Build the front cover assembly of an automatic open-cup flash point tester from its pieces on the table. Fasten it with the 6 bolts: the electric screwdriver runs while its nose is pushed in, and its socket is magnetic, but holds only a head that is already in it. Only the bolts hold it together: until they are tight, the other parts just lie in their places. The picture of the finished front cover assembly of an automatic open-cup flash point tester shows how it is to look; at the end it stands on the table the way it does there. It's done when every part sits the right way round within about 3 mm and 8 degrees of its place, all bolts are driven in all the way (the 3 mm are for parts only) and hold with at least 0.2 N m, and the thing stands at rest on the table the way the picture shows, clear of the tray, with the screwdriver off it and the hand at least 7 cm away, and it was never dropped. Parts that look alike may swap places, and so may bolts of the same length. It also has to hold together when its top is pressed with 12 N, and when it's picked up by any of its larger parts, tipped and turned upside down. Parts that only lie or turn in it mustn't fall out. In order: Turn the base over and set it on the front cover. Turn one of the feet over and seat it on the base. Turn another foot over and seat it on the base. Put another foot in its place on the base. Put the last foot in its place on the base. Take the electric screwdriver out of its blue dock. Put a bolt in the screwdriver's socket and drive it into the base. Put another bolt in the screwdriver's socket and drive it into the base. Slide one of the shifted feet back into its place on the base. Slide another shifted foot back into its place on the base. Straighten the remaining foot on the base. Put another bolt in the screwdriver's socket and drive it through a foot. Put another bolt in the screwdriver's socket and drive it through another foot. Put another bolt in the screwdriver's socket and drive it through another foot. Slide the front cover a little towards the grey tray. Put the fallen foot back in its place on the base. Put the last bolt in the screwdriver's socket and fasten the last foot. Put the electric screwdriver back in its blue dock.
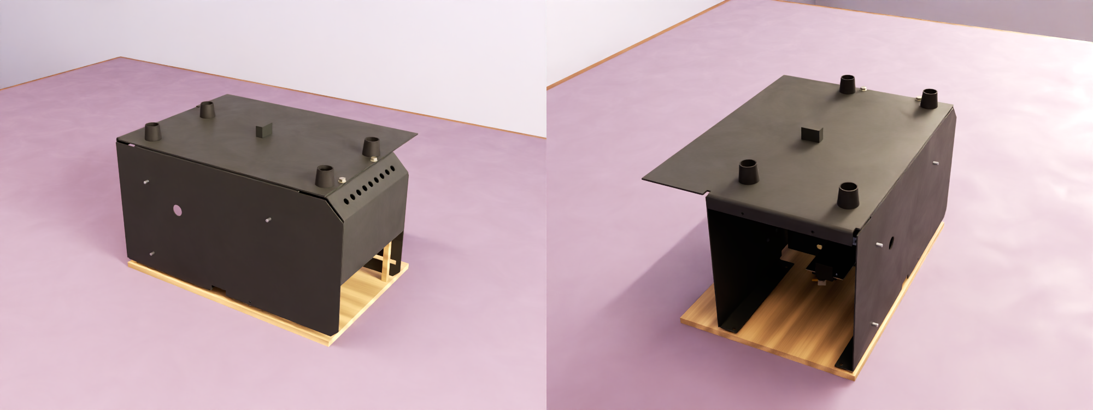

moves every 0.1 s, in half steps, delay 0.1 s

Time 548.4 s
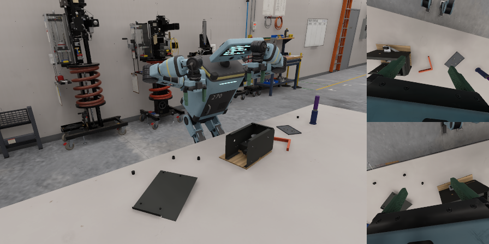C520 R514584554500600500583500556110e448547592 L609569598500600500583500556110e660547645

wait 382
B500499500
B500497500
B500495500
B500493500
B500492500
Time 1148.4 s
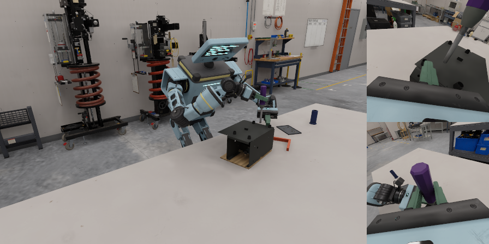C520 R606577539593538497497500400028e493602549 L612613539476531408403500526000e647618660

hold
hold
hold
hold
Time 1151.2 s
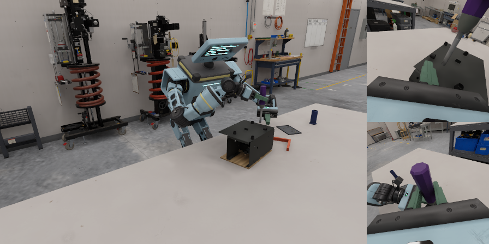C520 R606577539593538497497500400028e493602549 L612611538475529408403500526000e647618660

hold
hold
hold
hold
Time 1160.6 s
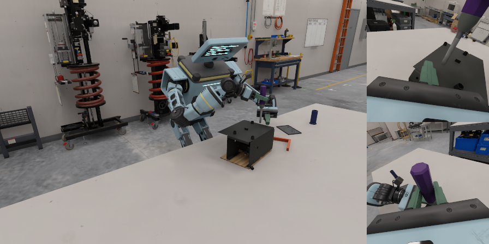C520 R606577539593538497497500400028e493602549 L611611538475529408403500526000e647618660

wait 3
L506516502
L501502498500500500500
hold
hold
L502502501
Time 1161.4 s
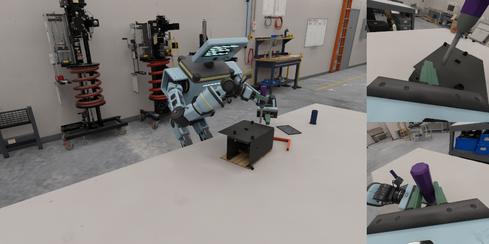C520 R606577539593538497497500400028e493602549 L611611538475528407404500526000e647618660

hold
hold
hold
hold
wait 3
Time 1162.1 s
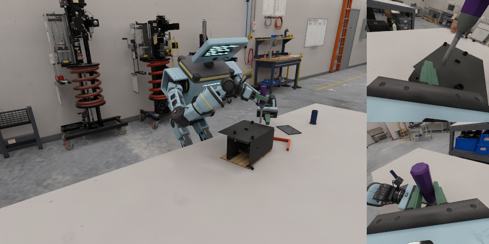C520 R606577539593538497497500400028e493602549 L611611538475529408404500526000e647618660

hold
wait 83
L503500499
hold
L503496499
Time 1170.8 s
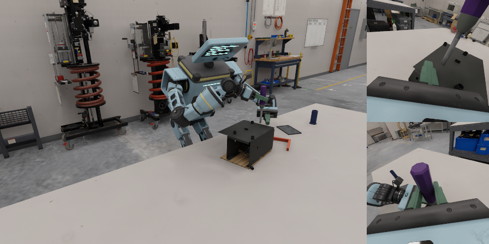C520 R606577539593538497497500400028e493602549 L611611538475529408404500526000e647618660

L502492501500500500514
L501490503500500500509
L499490504500500500520
L503492507
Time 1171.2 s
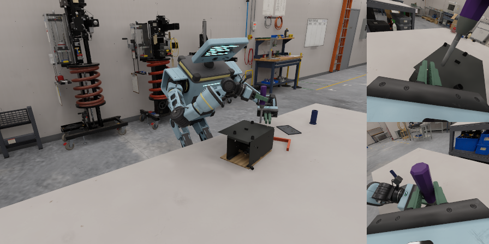C520 R606577539593538497497500400028e493602549 L612610538475529408403500526011e647617660

L505494511500500500509
L503496514
L501496513
L502496508
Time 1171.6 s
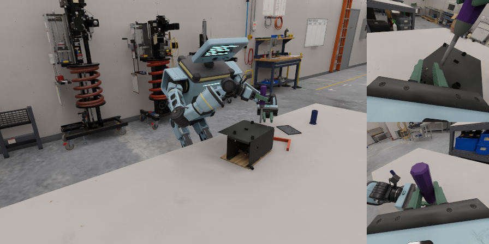C520 R606577539593538497497500400028e493602549 L612609541475529408403500526026e648617661

L501498506
hold
hold
hold
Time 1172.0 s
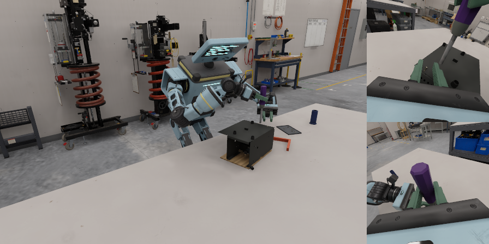C520 R606577539593538497497500400028e493602549 L612608542475529408403500526026e649617662

hold
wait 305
L502498501500500500510
R500490500 L502492504500502500500
R497478501 L503484507503504499519
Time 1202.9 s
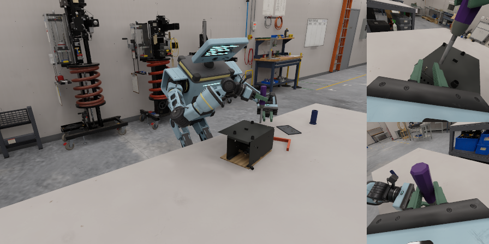C520 R606577539593538497497500400028e493602549 L612608542475529408403500526026e649617662

R487460498 L507478515507512497500
R475446495 L512476525511518495518
R455440491 L519478535513524495500
R434446486 L524486543516530494510
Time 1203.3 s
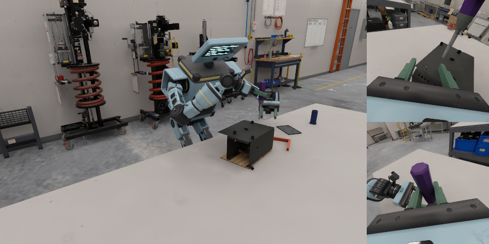C520 R604570538593538497497500400028e493597547 L614604545468534411406500534066e654610663

R418454482 L527490545517530493500
R409462481 L527492545516530491500
R406466481 L529494547514530490500
R408470482500500500500 L529496547514530490500
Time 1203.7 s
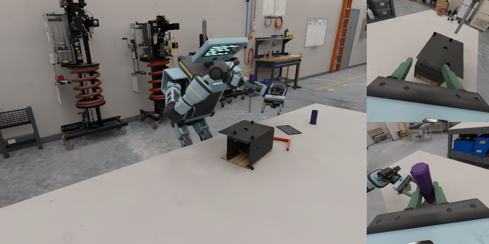C520 R587559534593538497497500400028e482593545 L620602555452546425415500553076e660601668

R417474484 L526496543513528492500
R427480483 L521496536510524492500
R441484486 L516498526507516493500
R456486489 L509500516505508496500
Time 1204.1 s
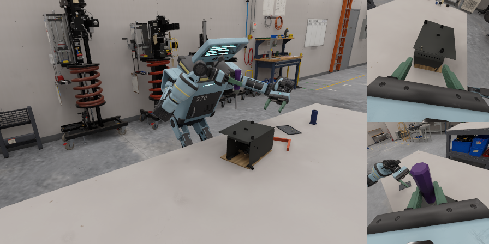C520 R569554531593537497497500400028e468591545 L625601564442555440428500570076e662597669

R474490492 L504500508501504498500
R486496495
R494498498
R498498499
